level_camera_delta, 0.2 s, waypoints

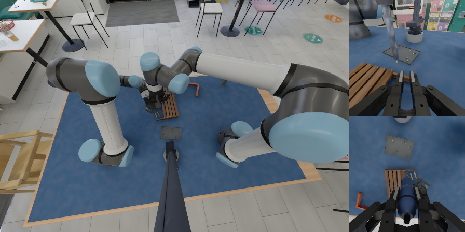R -91 581 365, 0 100 -1, -98 0 -18, 30. L -134 791 395, 47 37 -80, -87 3 -49, 13. Camera 843, 0 90 43, 100 0 0

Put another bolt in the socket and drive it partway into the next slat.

R545506512501500500470 L513502495513502502495
